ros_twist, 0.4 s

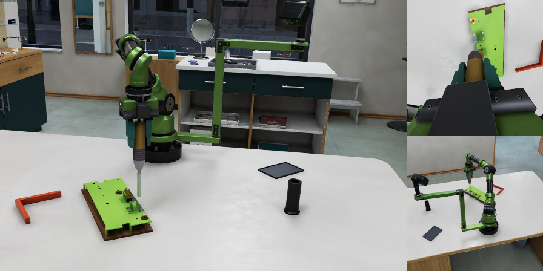R 492 49 226, 0 0 -100, 53 -85 0, 35. Camera 1586 345 612, -95 -10 -31, -12 99 4

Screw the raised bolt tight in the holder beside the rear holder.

twist: {linear: {x: 0.001, y: 0.000, z: -0.042}, angular: {x: 0.00, y: 0.00, z: 0.00}}
gripper: {position: 0.000}
